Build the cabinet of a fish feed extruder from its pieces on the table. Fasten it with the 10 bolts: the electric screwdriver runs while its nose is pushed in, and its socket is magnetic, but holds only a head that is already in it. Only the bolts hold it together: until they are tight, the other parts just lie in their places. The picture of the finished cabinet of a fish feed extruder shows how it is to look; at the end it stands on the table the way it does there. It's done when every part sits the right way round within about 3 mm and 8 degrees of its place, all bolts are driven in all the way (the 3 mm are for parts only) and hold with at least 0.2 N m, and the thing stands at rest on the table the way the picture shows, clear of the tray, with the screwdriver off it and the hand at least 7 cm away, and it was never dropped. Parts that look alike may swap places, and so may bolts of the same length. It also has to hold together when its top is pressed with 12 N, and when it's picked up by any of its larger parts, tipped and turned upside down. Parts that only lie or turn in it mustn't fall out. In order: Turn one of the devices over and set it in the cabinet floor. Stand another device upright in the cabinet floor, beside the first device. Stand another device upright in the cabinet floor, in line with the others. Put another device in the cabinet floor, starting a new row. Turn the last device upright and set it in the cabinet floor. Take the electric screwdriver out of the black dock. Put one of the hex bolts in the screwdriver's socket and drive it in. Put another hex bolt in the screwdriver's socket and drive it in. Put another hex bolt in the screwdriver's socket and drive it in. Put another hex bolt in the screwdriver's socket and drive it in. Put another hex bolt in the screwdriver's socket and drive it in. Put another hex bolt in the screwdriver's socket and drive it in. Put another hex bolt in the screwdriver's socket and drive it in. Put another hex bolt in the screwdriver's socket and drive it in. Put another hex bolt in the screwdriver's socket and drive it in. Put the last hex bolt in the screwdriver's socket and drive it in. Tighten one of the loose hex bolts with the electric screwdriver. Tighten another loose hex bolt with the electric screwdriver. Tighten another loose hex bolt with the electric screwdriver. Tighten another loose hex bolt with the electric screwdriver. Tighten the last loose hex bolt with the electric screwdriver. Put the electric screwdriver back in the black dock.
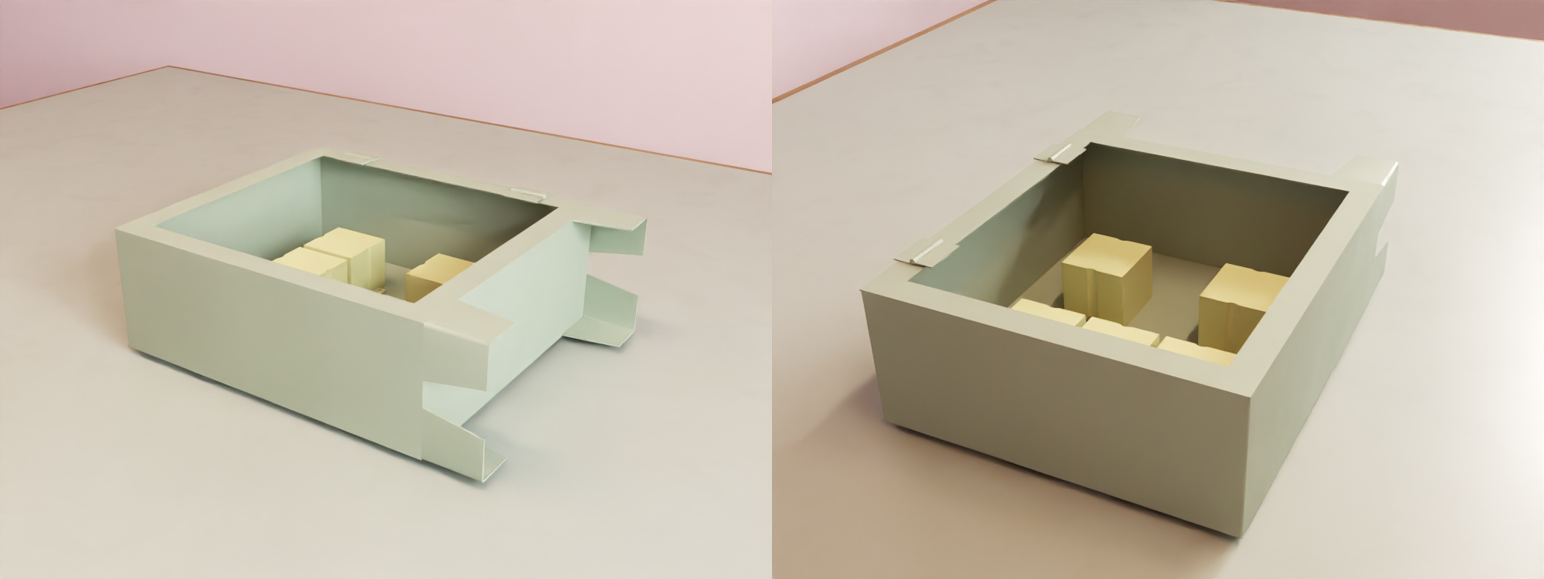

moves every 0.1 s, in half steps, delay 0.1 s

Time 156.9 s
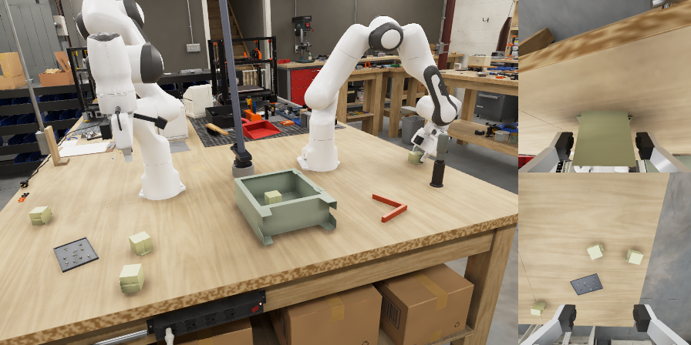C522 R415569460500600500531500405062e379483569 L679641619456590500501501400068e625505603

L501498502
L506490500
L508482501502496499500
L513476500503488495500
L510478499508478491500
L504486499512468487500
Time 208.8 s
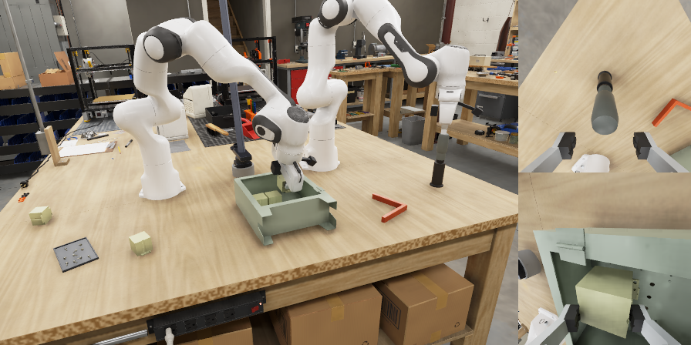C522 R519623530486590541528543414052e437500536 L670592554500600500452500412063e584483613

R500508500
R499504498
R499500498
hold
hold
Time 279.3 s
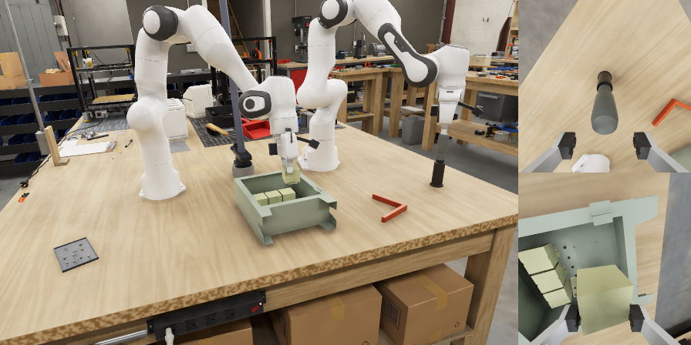C522 R522603504504597475516475405051e433490561 L670592554500600500452500412063e584483613

R514572507497484500500
R502576499
R497568497
R499548498
R499530498
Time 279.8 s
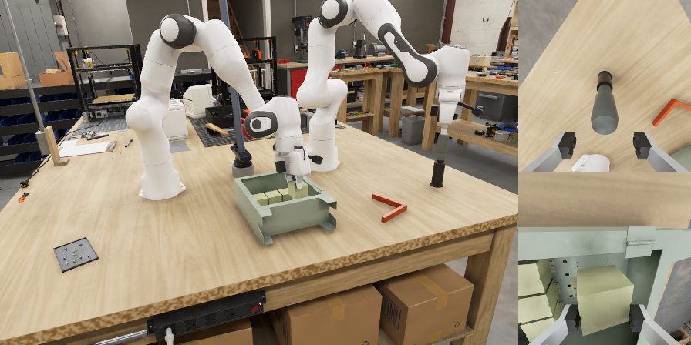C522 R527620506507596474531473409051e445498560 L670592554500600500452500412063e584483613

R502514499
hold
hold
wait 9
R500502500
R501510502499500498500
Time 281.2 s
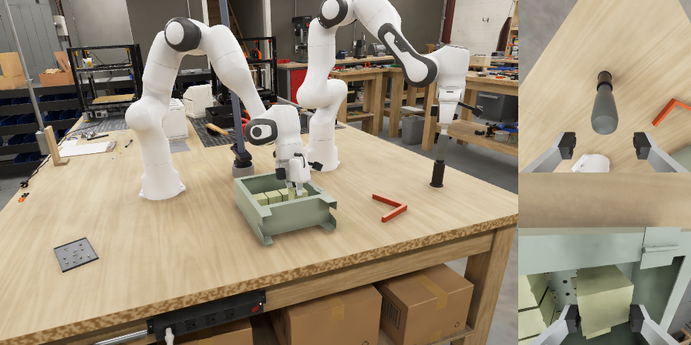C522 R527624506508596474530473409051e448500559 L670592554500600500452500412063e584483613

R503522500
R503536500497500500500
R503542500e531528505
R503538500
R500528497
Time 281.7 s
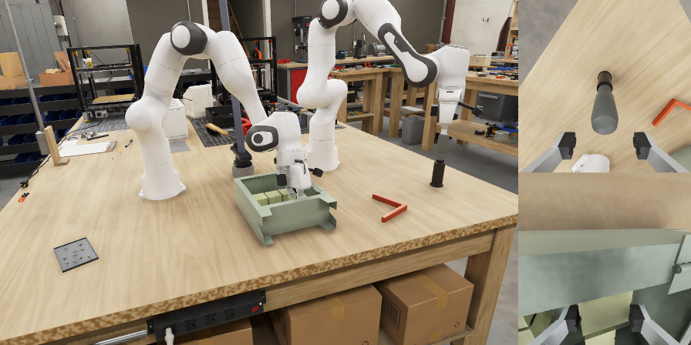C522 R527631506508596473530471409051e453504560 L670592554500600500452500412063e584483613

R499518496
R497512500
R500506500
hold
R498504501
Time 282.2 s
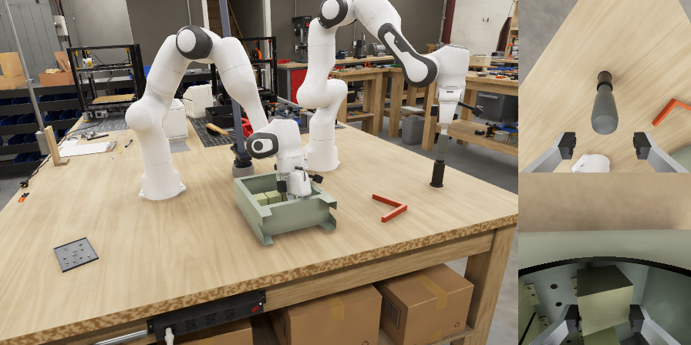C522 R527636505508596472530471409051e456507559 L670592554500600500452500412063e584483613

hold
R497504503
hold
R498506501
hold
hold
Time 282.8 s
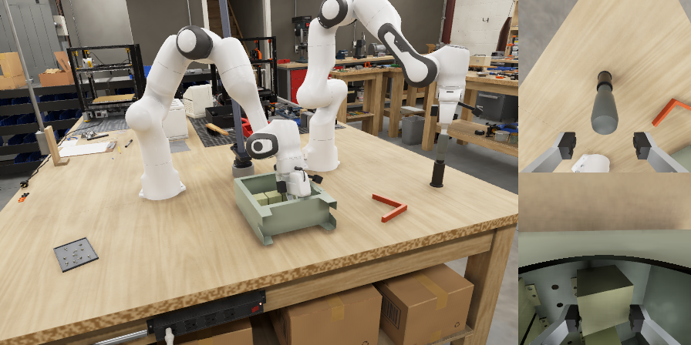C522 R527636506508596472530471409051e456507559 L670592554500600500452500412063e584483613

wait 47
R500504500500500500514
R500504500500500500510
hold
hold
R500496500
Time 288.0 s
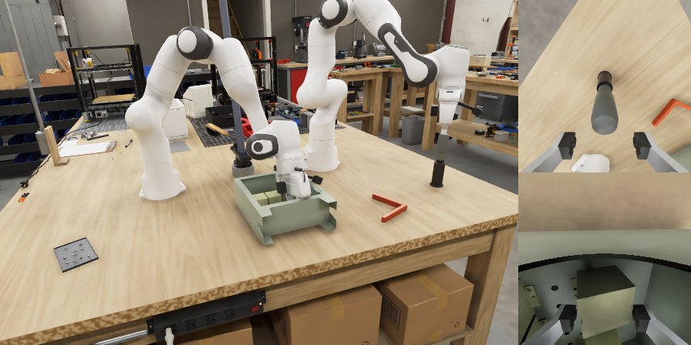C522 R527637506508596473530471409061e456507559 L670592554500600500452500412063e584483613

R500492500
R501484502
R500472500
R500456500
R499440498
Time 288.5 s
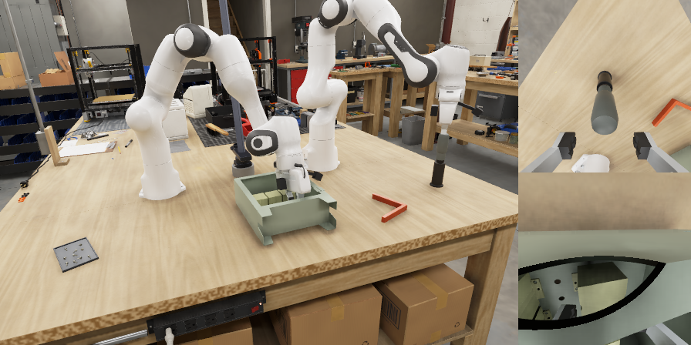C522 R527632506508596472530471409061e454505559 L670592554500600500452500412063e584483613

R499432498
R499428498
R501432502
R503440500
R499456498501502502503
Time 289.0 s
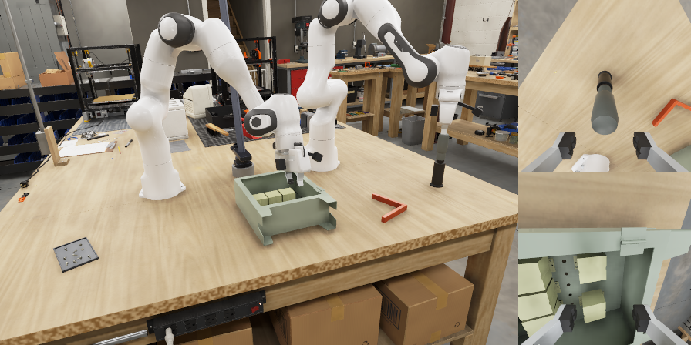C522 R527615506508596472530471409061e443496561 L670592554500600500452500412063e584483613

R492476496
R482492491501502502497
R466498482503506503500
R452494475503508503490
R435492466504510505500
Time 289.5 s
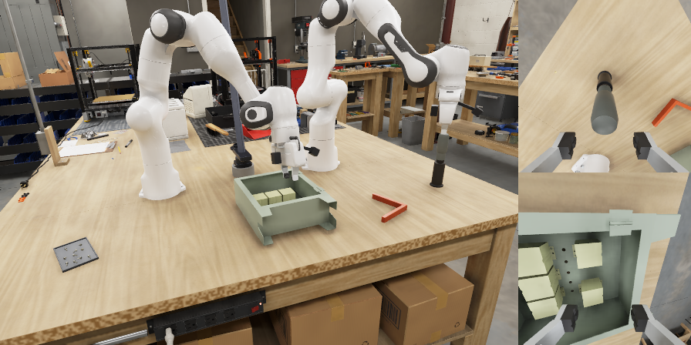C522 R522610503506596474528473408054e438492560 L670592554500600500452500412063e584483613

R421490462505512506496
R411492457505516506500
R408494457507516505496
R406492454507514505500
R408490447505514506497
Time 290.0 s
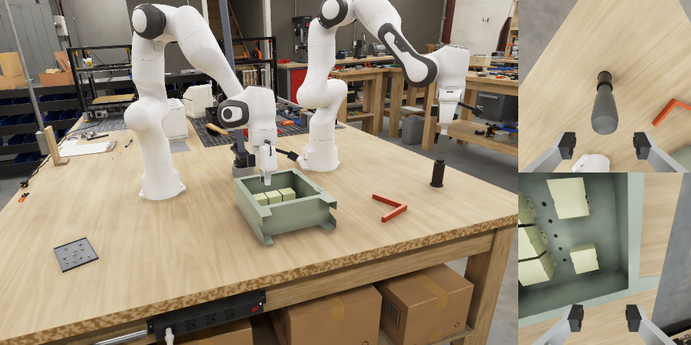C522 R500608492499598478517478404046e427488557 L670592554500600500452500412063e584483613

R411494442504514505500
R412498436505514503496
R413500435505512503500
R415502433505512503497
R415504433505512503500
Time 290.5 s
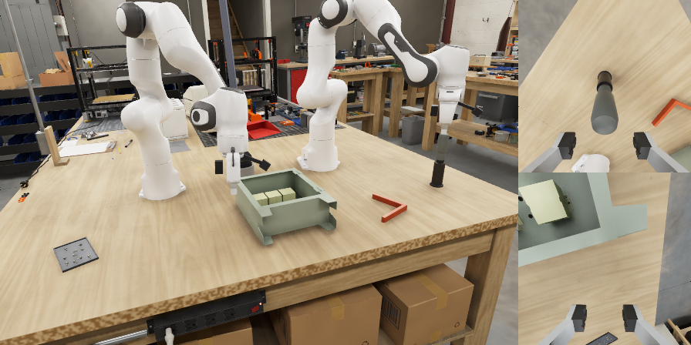C522 R476607476494598483507483402036e418485553 L670592554500600500452500412063e584483613

R413506432504512502497e504504486
R416508438504512502500
R415510446503512503500
R410510456503512503500
R405512465503510500495
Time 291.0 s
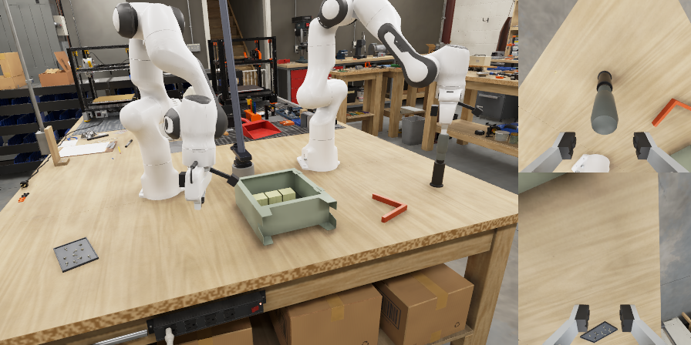C522 R453609461491599488496488401033e417486549 L670592554500600500452500412063e584483613

R400514472503510500500
R401514476503510500500
R401512476503510500500
R399512473503510500495
R396512473503510503500
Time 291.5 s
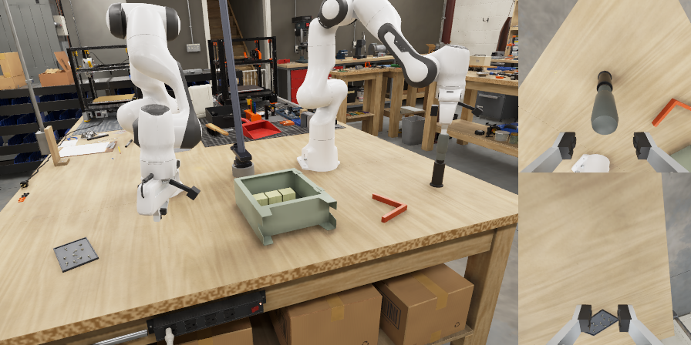C522 R427612453490599492487491401023e414487545 L670592554500600500452500412063e584483613

R397512475503510503500
R401510479503510500500
R403510488503510500495e496508480
R403514506503512500500
R403520528503512500497
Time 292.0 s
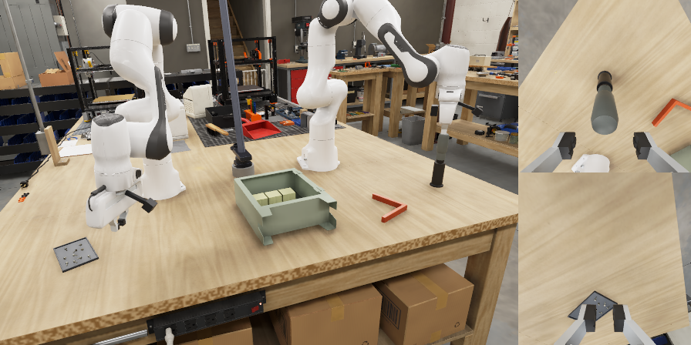C522 R400615448489599496479494402018e412489539 L670592554500600500452500412063e584483613

R407524545503512500500
R413528555503510500497
R416528561503510500500
R415528564503512500500
R417524563504512499500
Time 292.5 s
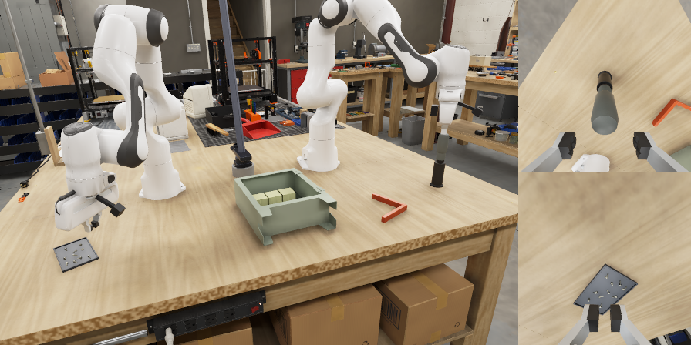C522 R376622462489599500469497405012e406488537 L670592554500600500452500412063e584483613

R420524560504510499496
R426528555503510500500e490508482
R436534549503510500500
R450540534
R468540522503504500500 L500500500
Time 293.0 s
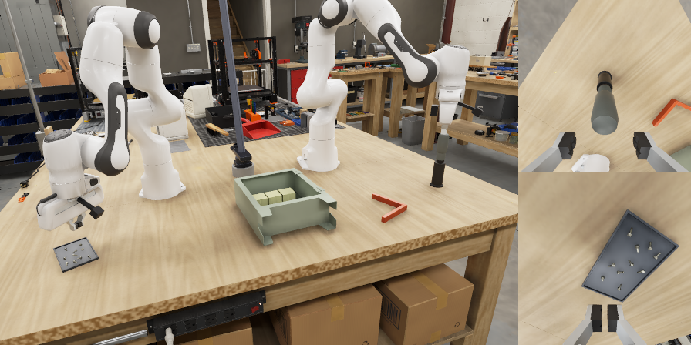C522 R357629476491599503460499408006e401490534 L670592554500600500452500412063e584483613

R488532510
R497520503
R500510500
hold
R500500500
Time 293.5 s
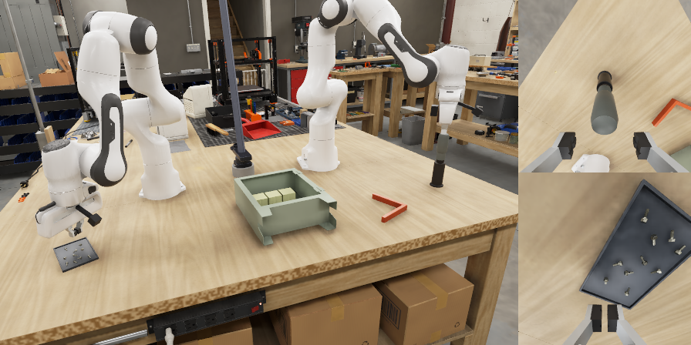C522 R355635478490599505460500409006e400494527 L670592554500600500452500412063e584483613

hold
hold
hold
hold
hold
hold
hold
hold
hold
hold
hold
hold
hold
hold
R500500500
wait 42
L500502500
L501510502
L503520500
L503532500499500498500
L503540500
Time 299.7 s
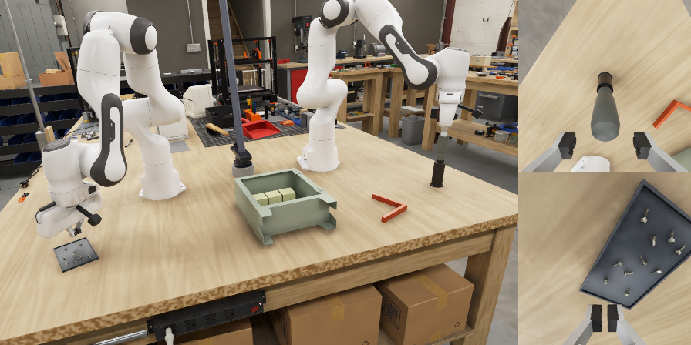C522 R355635478490599505460500409006e400494526 L670594554500600500452500412063e585483612

L502544499
L502542499
L500532500
L501520502
hold
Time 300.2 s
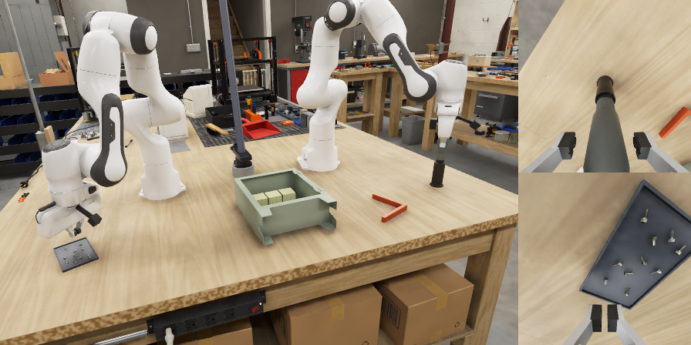C522 R355635478490599505460500409006e400494526 L670604554500600500452500412063e589485606

L500502500
L500500500500500500460
L500500500500500500460
L500500500500500500460
L500500500500500500460
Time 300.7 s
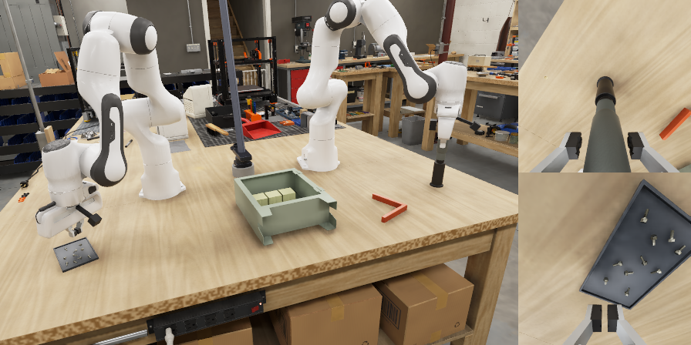C522 R355635478490599505460500409006e400494526 L671605554501600500452500412043e590485605

L500500500500500500490
L500500500500500500490
L500500500500500500490
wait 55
R497504500 L500498500
R494514500500502500500 L500490500
R492524499500504500500 L499476498
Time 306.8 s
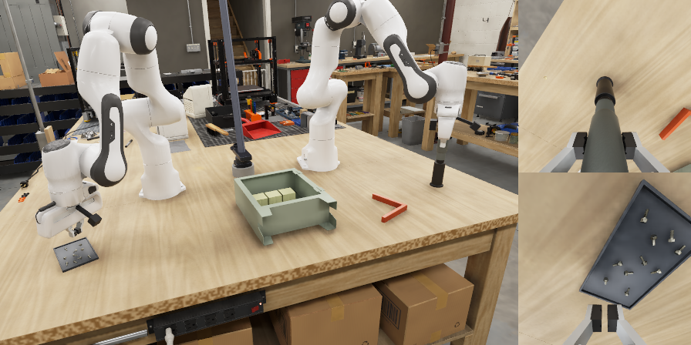C522 R354636478490599505460500409006e400494526 L671605554501600499452500412037e590485605

R494530500 L497454497
R497528503 L497434497
R500522503 L502416499
R500512500 L503406497
R502508499 L502400496
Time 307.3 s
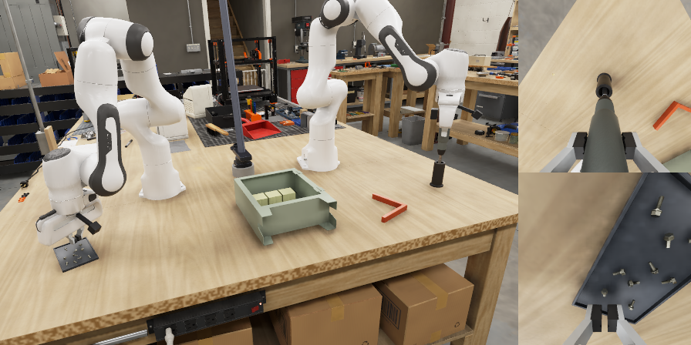C522 R353642478490599505458500409006e398498520 L670592553501600500452500412037e585483613

R500506500 L494402487
R500506500 L478416468
R500506500 L462440446
L448468423
R500502500 L440486414
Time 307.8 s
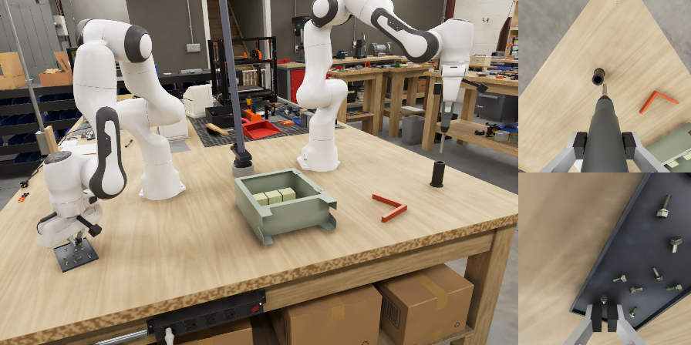C522 R353644478490599505458500409006e397499518 L666570547501600499452500412037e578481620

R500502500 L434494417
L434492422
R500502500 L427492426
L419490432
R501502502 L414490442
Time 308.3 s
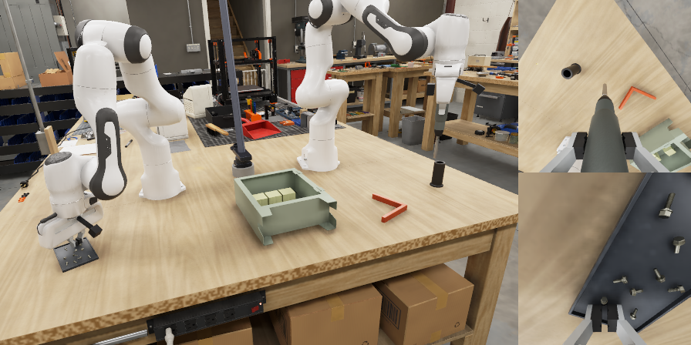C522 R353645478490599505458500409006e397500518 L649568526501600500452500412037e577482616

R501502502500500500494 L412490449
L412492449
L409494449
L410496450
L407494456
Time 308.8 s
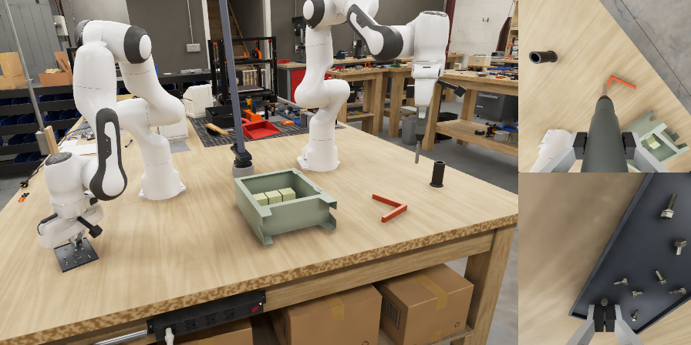C522 R353645478490599505458500409002e397500518 L626566511501600500452500412037e574481615

L404494464
L399492471
L400492475
L400492475
L399494473
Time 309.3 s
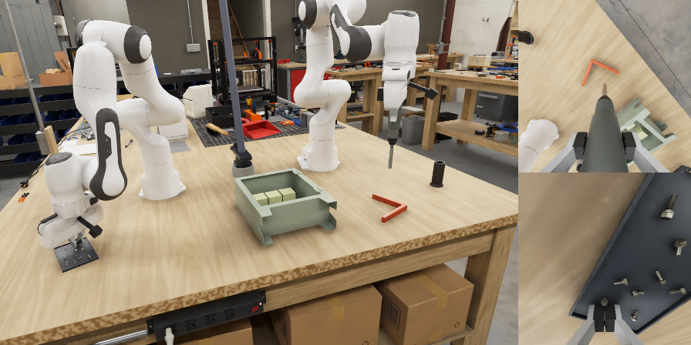C522 R353645478490599505458500409002e397500518 L600565502501600500452500412037e571481615

L397494477
L396496489
L396496502
L398492516
L403490528
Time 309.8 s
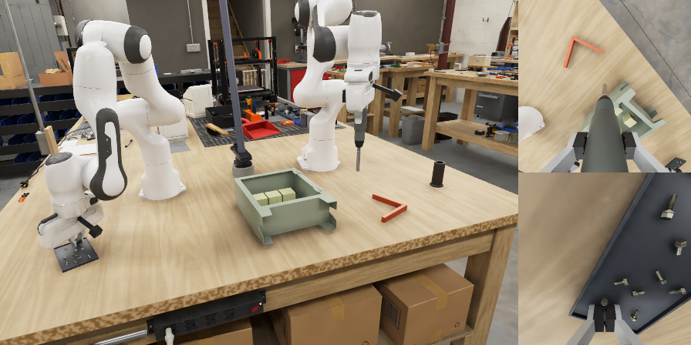C522 R353645478490599505458500409002e397500518 L572564498501600499452500412037e568481614

L408490531
L415494530501500502500
L433494523
L450496516
L467496510
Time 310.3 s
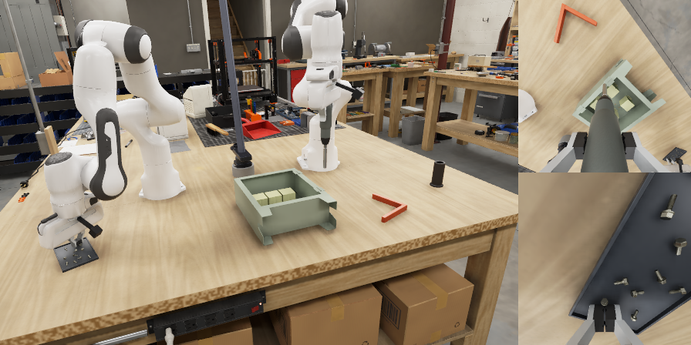C522 R353645478490599505458500409002e397500518 L550562505501600499452500412037e564481621

L480496507
hold
hold
hold
hold
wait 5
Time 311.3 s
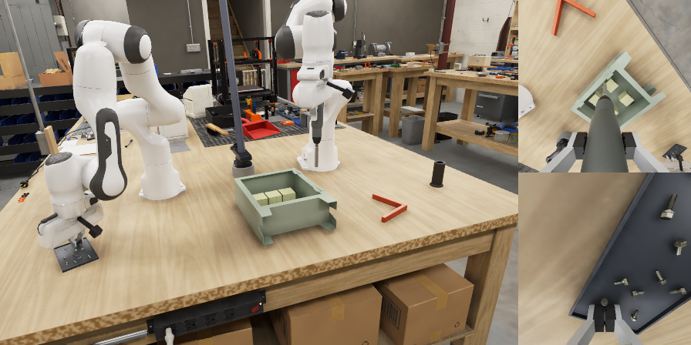C522 R353645478490599505458500409002e397500518 L545562507501600500452500412037e564481622

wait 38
R500498500
R500492500
R500480500
R500464497
R510456484499500498500
R529460463498498494500
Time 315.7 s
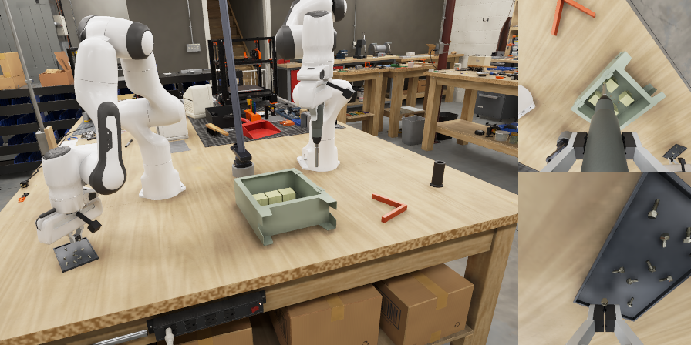C522 R354639478491599504458500409002e398497521 L545562507501600500452500412037e564481622

R547472444498496491500
R560482428498494488500e518502500
R570490422497494487500 L497500497
R573492425496494485500 L492502491500500503500
R576492435496496485500 L483504486502502506500
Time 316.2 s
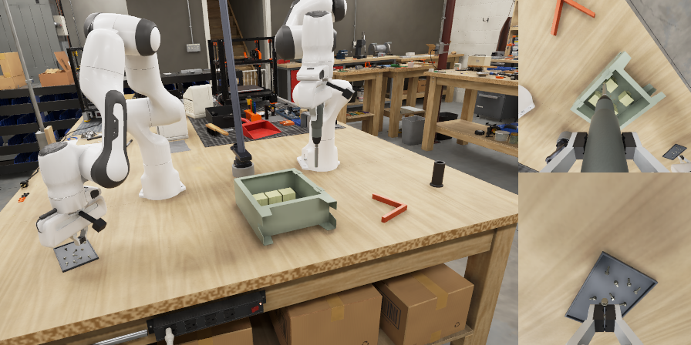C522 R368634461500600502462502408002e402495525 L544562506500600500452500412037e564481622

R582488446494496484500 L469506476502502509500
R590488455494494484500 L453512464502504514500
R591490459494494484500 L438518448503504519500
R594492465496494485500 L426522437504504523500
R597492478494494484500 L419526432505504525500
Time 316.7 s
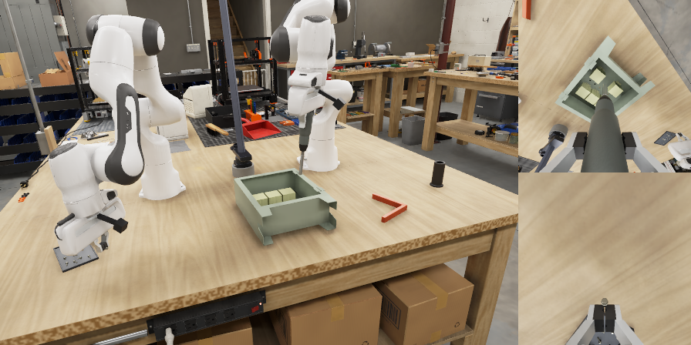C522 R391631448513599498466503406002e405496524 L533566496489599502450496414037e564482611

R600490491494494484500 L420528431505504527500
R601490501494496484500 L422528433505504527500
R601488511494494484500e519492516 L425526433505502527500
R599488524494494484500 L423524434506502529500
R594488533494494484500 L422524433507500530500
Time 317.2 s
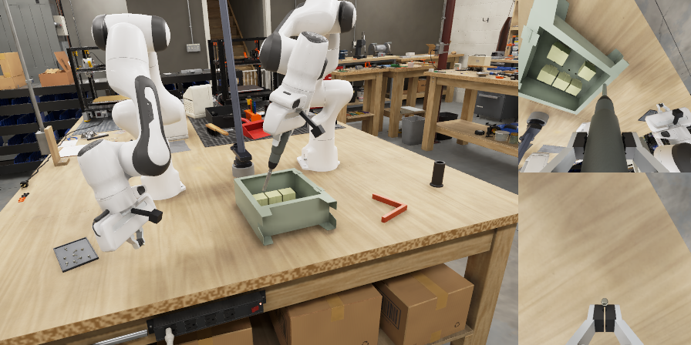C522 R418628447527596494472502404002e409495526 L512573479466594509449489415037e564489586

R582490541494494484500 L419528432507498530500
R569490541496494485500 L419530432506496529500
R555494540495496488500 L420526431509496529500
R541494533498496491500 L420524431509494529500
R527496522499498493500 L424526436508494528500
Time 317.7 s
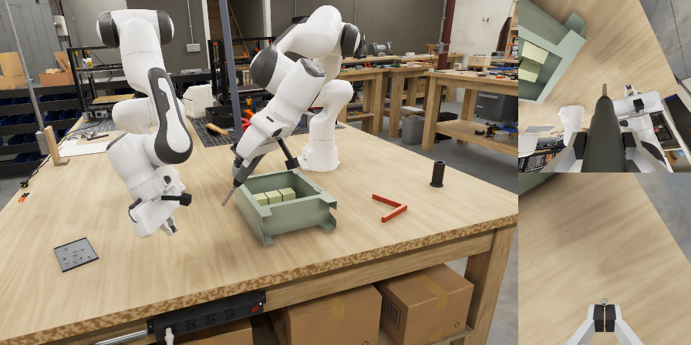C522 R436626458539592490476499403002e411492532 L491581461444581515454484413037e562505563

R516498510 L429526450507494523500
R507500505 L442528468504496515500
L456526485501498510500
L472518498500498506500
L487510500
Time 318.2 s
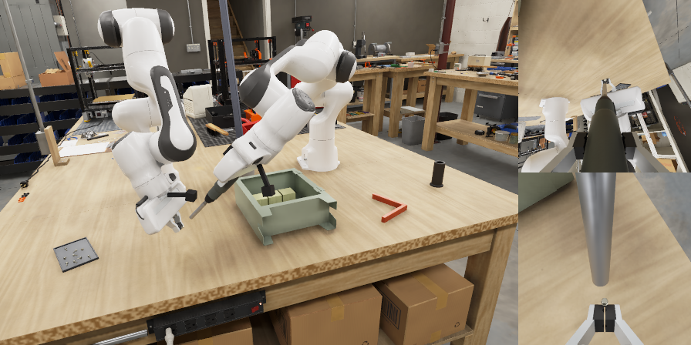C522 R439626460541591490476500403002e411491534 L475588452432572517459482411037e557524551

hold
hold
hold
L500498500
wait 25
L497502500497506503500
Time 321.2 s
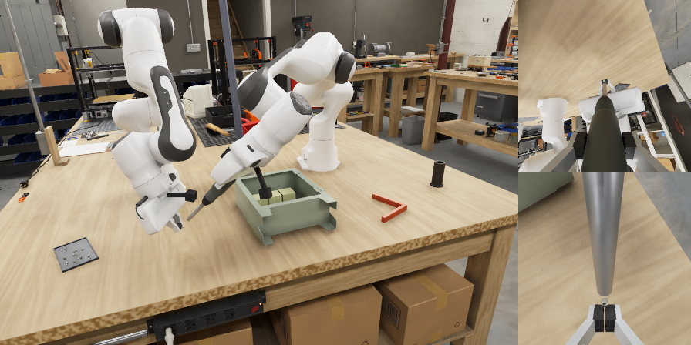C522 R439626460541591490476500403002e411491534 L474589452432571516459482410037e556524550

L496506501490512503500
L491512502480520507500
L485514504472526508500
L485518504474526506500
L488516505481520506500
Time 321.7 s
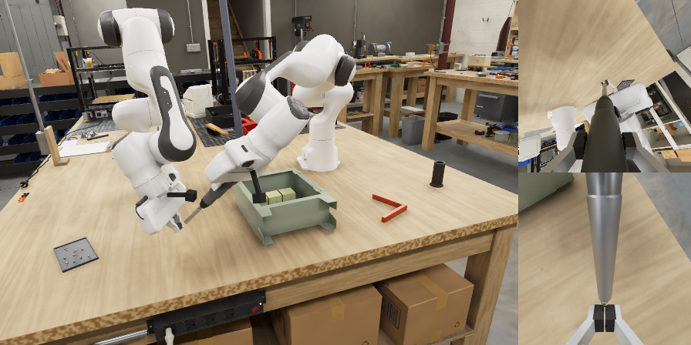C522 R439626460541591490476500403002e411491534 L472592452432571516446466423037e556526549

R500498500 L493510501490510503500
L493502501
hold
L497500500500500500500
hold
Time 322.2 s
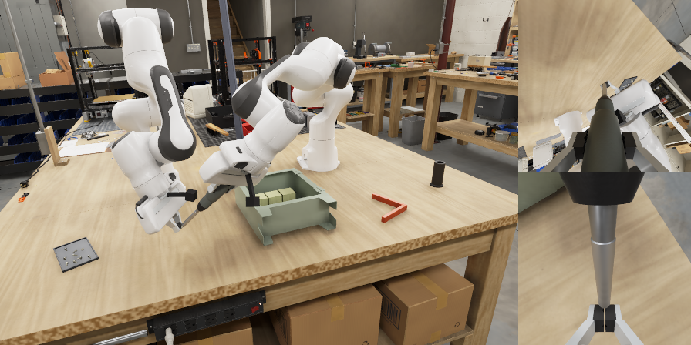C522 R439625460541591490476500403002e411491534 L470594453432571516442460429037e556527549

L500504500
L504502502
L502502506
L497496503
L494494500
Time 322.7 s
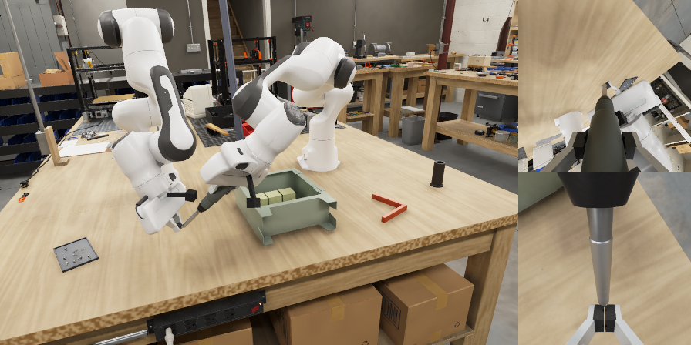C522 R439625460541591490476500403002e411491534 L470595453432571516442460429037e556527549

L496498495
L500502494
L503504497
L503502503
L500498506
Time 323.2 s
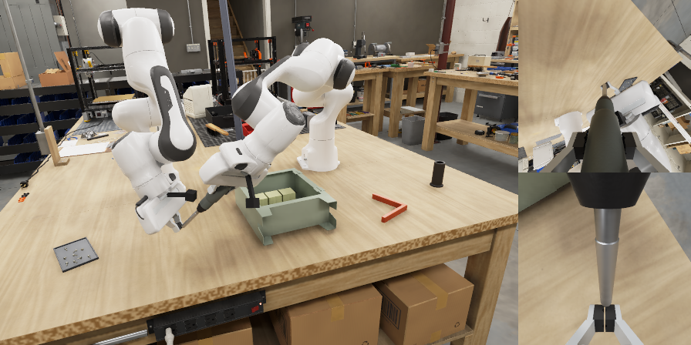C522 R439625460541591490476500403002e411491534 L470595452432571516442460429037e556528549

L495494504
L497496500
L497500497503500500500
L499502498510492499500
L498502501517482499500
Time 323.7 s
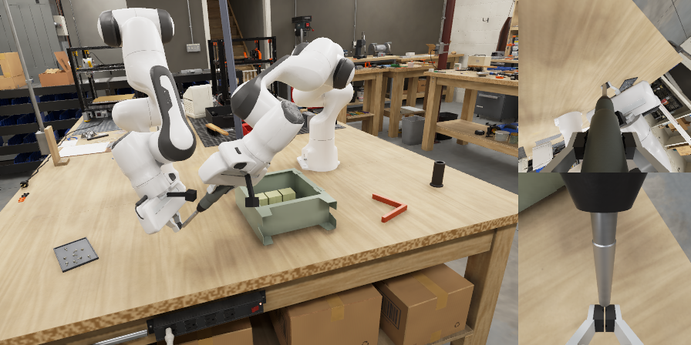C522 R439625460541591490476500403002e411491534 L470595452432572516442462428037e555528549

L497500503520478496500
L496498501522478495500
L497498500521478497500
L498500501519480497500
L498500501512488498500
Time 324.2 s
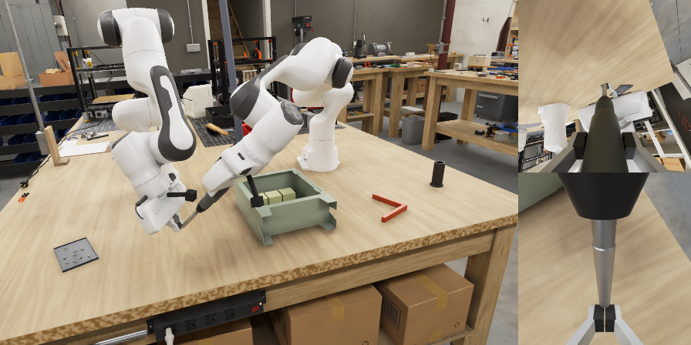C522 R439625460541591490476500403001e411491534 L470595453432572516457479412037e554527549

hold
hold
L500500500500500503500
hold
L498498501
